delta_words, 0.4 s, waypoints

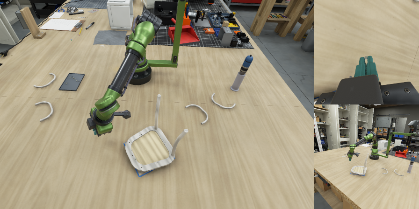R -221 587 392, -38 91 18, -45 -36 82, 6. Camera 656, 3 73 68, 100 -3 0

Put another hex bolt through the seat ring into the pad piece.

R right 106 up 4 near 49 tipnear 18 ccw 1 tipleft 1 close 6
